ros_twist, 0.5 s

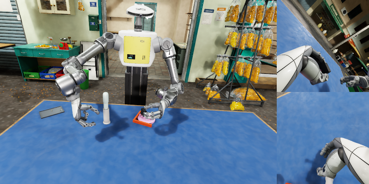R 721 -192 141, -35 75 -56, 53 -33 -78, 42, tips 14 22 134, 25 80 136, 7 80 135, -11 43 71. L 654 75 155, 25 -96 -8, -95 -26 16, 29, tips 15 -28 134, 25 -73 135, 8 -73 136, -11 -46 62. Base. Camera 1391 39 628, -90 -1 -43, -3 100 5

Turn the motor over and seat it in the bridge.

right_twist: {linear: {x: -0.017, y: 0.178, z: -0.006}, angular: {x: 0.19, y: 0.61, z: -0.15}}
right_gripper: {position: 0.042}
right_thumb: {thumb_x: 0.000, thumb_y: 0.000, thumb_z: 0.000}
right_index: {index_x: 0.000, index_y: 0.000, index_z: 0.000}
right_middle: {middle_x: 0.000, middle_y: 0.000, middle_z: 0.000}
right_ring: {ring_x: 0.000, ring_y: 0.000, ring_z: 0.000}
left_twist: {linear: {x: 0.019, y: -0.067, z: 0.018}, angular: {x: -0.21, y: 0.02, z: 0.06}}
left_gripper: {position: 0.014}
left_thumb: {thumb_x: 0.000, thumb_y: 0.000, thumb_z: 0.000}
left_index: {index_x: 0.000, index_y: 0.000, index_z: 0.000}
left_middle: {middle_x: 0.000, middle_y: 0.000, middle_z: 0.000}
left_ring: {ring_x: 0.000, ring_y: 0.000, ring_z: 0.000}
cmd_vel: {linear: {x: 0.000, y: 0.000}, angular: {z: 0.000}}
